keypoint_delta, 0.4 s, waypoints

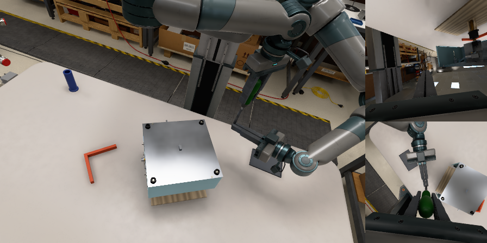R 280 449 488, -1 100 0, -87 0 -48, 35. L 287 600 481, -71 20 68, -69 0 -72, 2. Base. Camera 805, 10 77 63, 99 -13 0

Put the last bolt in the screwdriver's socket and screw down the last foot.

R500498500492501496509501505 L500501500490500489510500511 B500500500
